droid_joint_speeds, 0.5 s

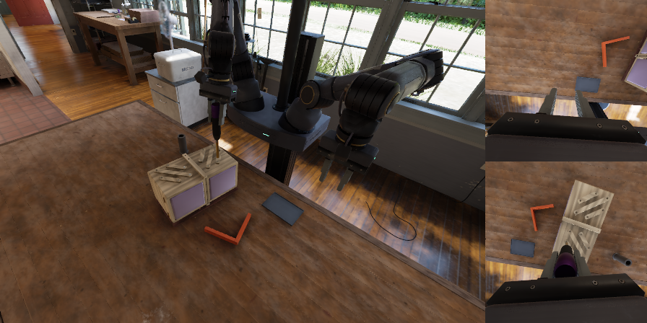R joints -41 34 -6 91 -20 59 31, 457 29 351, 18 5 -98, 25 -97 0, 30. L joints 68 40 79 81 121 -92 -173, 452 440 343, 0 0 -100, 0 -100 0, 36. Torso joints 588. Base. Camera 899 502 725, -59 -47 -65, -65 76 5

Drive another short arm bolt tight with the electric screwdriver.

[-0.02, -0.27, -0.02, 0.37, -0.04, -0.10, 0.05, 0.82, 0.00, 0.00, 0.00, 0.00, 0.00, 0.00, 0.00, 0.67, 0.000, 0.000, 0.000, 0.000]
